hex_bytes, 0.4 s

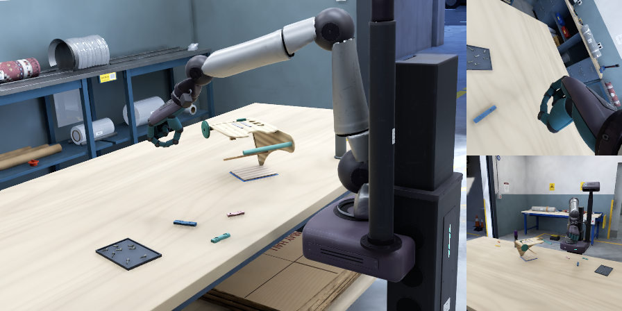R -208 420 1539, 2 98 20, -100 0 7, 0, tips 18 40 106, 19 52 108, 7 45 63, -10 43 56, -22 41 51. Base. Camera 622, -2 28 96, 100 6 0

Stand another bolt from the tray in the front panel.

3A06E87078CE727B21FFF800800800800800800800800800800800800800800800800800800
